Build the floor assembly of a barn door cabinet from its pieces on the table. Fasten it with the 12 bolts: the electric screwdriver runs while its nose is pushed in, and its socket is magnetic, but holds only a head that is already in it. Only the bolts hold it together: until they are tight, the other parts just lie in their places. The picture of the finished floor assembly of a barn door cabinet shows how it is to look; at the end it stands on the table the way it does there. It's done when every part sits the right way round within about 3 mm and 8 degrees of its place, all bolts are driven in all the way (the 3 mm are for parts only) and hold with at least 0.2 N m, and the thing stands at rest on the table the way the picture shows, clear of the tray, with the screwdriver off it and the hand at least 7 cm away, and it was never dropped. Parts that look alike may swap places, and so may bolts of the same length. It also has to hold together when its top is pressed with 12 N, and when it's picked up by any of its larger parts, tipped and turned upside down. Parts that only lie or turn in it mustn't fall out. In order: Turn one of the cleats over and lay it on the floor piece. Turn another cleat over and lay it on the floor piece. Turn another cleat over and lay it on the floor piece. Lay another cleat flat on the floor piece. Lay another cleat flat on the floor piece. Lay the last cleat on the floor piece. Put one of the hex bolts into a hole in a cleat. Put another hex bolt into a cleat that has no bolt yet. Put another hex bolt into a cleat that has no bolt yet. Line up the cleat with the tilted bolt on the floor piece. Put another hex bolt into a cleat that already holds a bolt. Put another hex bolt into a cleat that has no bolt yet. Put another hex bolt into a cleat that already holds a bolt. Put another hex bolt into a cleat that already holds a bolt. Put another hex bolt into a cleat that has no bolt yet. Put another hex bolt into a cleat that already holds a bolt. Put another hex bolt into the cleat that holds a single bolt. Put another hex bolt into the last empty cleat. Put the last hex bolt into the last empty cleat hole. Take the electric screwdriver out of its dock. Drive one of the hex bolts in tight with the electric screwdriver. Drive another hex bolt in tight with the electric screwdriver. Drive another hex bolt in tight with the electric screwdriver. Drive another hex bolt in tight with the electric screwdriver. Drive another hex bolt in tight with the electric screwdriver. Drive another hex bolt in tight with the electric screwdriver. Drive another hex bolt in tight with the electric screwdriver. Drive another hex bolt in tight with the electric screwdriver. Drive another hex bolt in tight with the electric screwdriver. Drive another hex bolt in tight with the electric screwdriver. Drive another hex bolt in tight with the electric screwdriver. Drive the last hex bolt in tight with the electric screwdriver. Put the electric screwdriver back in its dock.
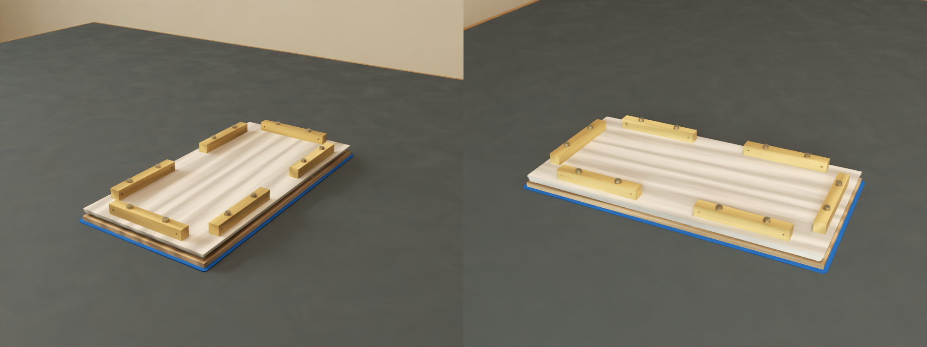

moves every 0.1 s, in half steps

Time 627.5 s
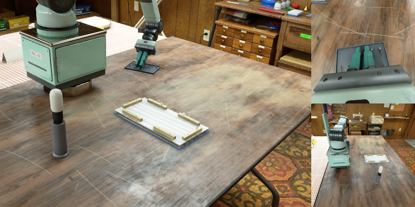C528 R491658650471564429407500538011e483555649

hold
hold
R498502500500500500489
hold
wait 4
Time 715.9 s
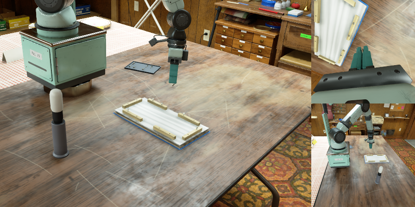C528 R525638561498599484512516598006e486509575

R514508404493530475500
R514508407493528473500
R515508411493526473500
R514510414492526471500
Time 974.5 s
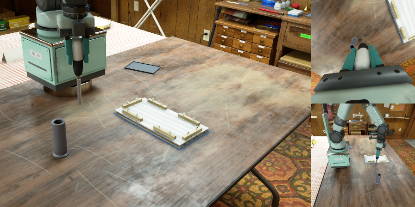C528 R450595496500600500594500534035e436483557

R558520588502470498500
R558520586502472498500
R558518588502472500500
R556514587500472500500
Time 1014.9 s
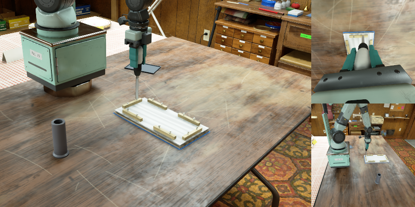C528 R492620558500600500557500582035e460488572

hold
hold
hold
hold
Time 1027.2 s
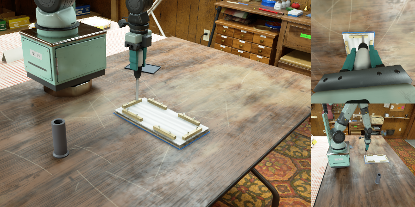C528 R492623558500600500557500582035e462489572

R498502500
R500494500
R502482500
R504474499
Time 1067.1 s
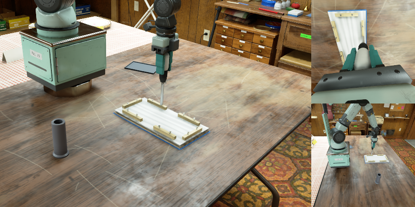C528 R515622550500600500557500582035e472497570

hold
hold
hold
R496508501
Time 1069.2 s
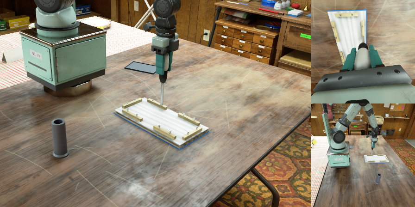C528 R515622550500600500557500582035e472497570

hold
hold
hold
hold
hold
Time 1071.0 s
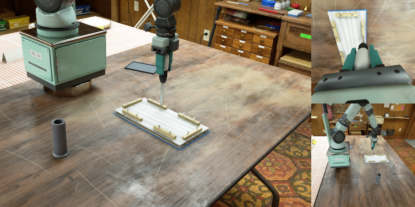C528 R515622550500600500557500582035e472497570

hold
hold
hold
hold
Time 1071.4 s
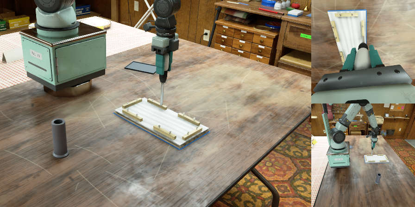C528 R515622550500600500557500582035e472497570

hold
hold
hold
hold
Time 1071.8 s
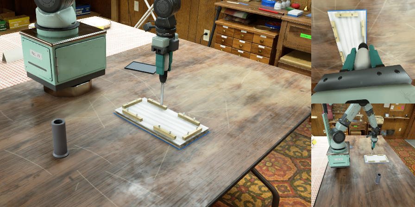C528 R515622550500600500557500582035e472497570

hold
hold
hold
hold
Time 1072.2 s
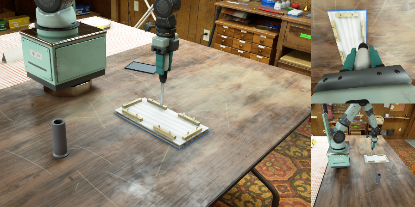C528 R515622550500600500557500582035e472497570

hold
hold
hold
hold
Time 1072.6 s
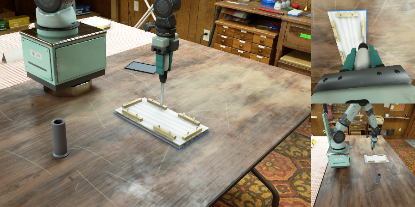C528 R515622550500600500557500582035e472497570

hold
hold
hold
hold
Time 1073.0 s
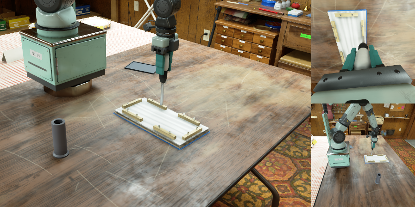C528 R515622550500600500557500582035e472497570

hold
hold
hold
hold
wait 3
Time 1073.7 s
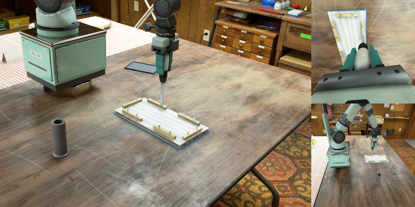C528 R515622550500600500557500582035e472497570

hold
hold
hold
hold
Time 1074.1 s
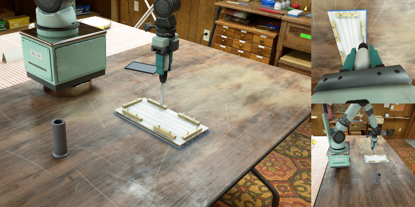C528 R515622550500600500557500582035e472497570

hold
R498504500
R502496500
R504484497
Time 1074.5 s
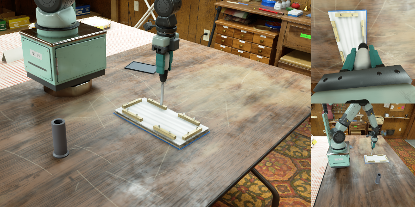C528 R515622550500600500557500582035e472497570

R505472493
R517466480
R535474462
R553490447
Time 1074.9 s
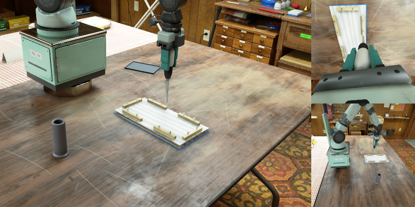C528 R520616544499600500557500582035e471496569

R561498439
R562502443
R555504450
R544504463
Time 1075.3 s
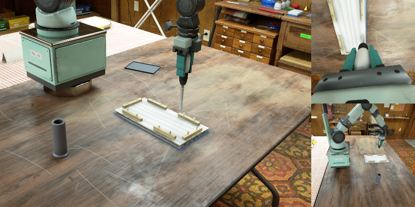C528 R531617534499600500557500582035e478504563

R531504471
R519502482
hold
hold
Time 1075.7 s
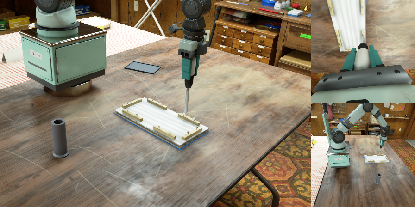C528 R535618530499600500557500582035e480508561

hold
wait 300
R495502503
R493504505
R493504504
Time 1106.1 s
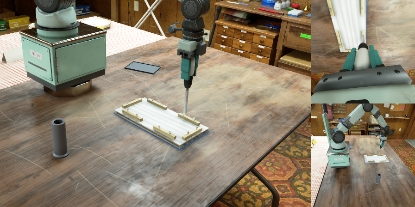C528 R535618531500600500557500582035e480507561

R495504503
hold
hold
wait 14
R500500500
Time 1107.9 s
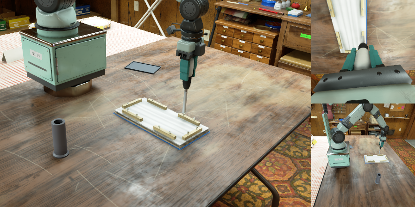C528 R534619531500600500557500582035e480507561

R500502500
R500504500
hold
R498504500
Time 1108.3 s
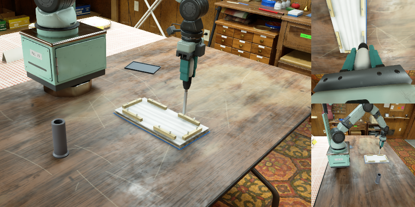C528 R534619531500600500557500582035e480508561

R498506500
hold
R498506502
R498508502
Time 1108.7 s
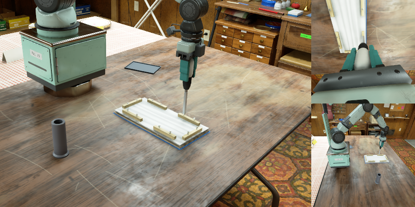C528 R534620531500600500557500582035e480508561

hold
hold
hold
R498506502
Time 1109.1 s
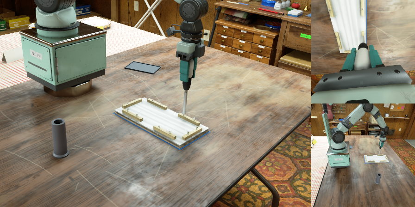C528 R534620531500600500557500582035e480508561

hold
hold
hold
hold
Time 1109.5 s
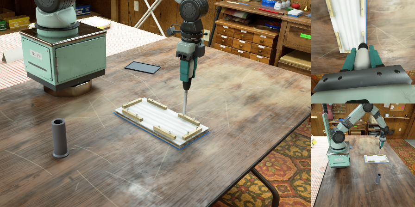C528 R534620531500600500557500582035e480508561

hold
hold
hold
hold
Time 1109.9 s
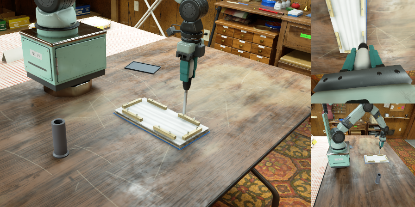C528 R534620531500600500557500582035e480508561

hold
hold
hold
hold
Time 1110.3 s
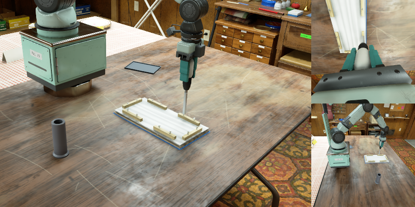C528 R534620531500600500557500582035e480508561

hold
hold
hold
hold
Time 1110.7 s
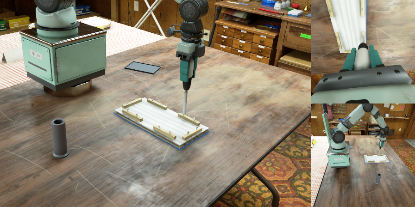C528 R534620531500600500557500582035e480508561

hold
hold
hold
hold
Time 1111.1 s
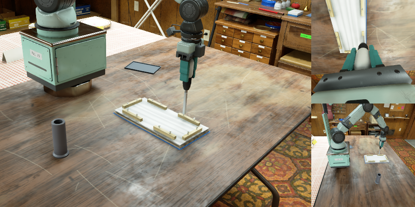C528 R534620531500600500557500582035e480508561

hold
hold
hold
hold
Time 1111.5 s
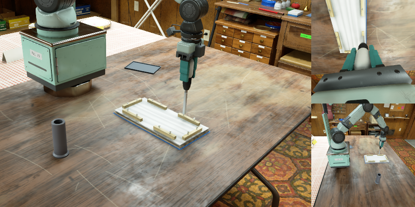C528 R534620531500600500557500582035e480508561

hold
hold
hold
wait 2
R496506501
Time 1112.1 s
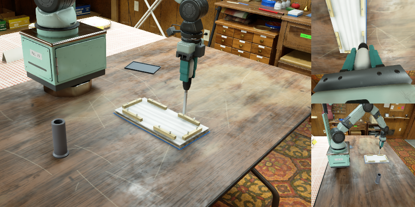C528 R534620531500600500557500582035e480508561

R496508501
R496510501
hold
hold
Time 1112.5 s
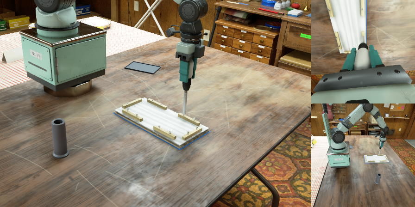C528 R534621531500600500557500582035e480508561

R496510501
hold
R498510500
hold
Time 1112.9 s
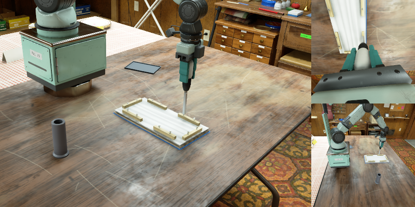C528 R534621531500600500557500582035e480508560

hold
hold
hold
hold
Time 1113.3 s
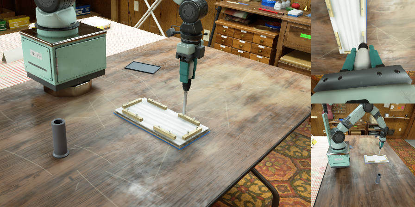C528 R534621531500600500557500582035e481508560

hold
hold
hold
hold
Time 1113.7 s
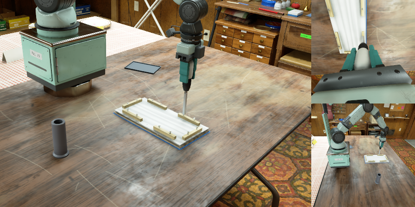C528 R534621531500600500557500582035e481508560

hold
hold
hold
hold
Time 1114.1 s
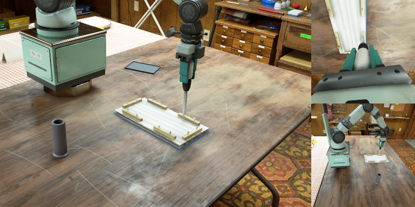C528 R534621531500600500557500582035e481508560

hold
hold
hold
hold
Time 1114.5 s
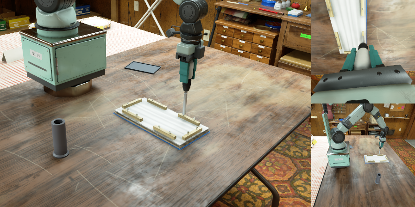C528 R534621531500600500557500582035e481508560

hold
hold
hold
hold
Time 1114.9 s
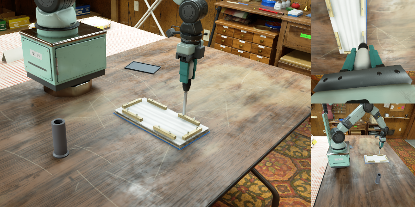C528 R534621531500600500557500582035e481508560

hold
hold
hold
R496508501
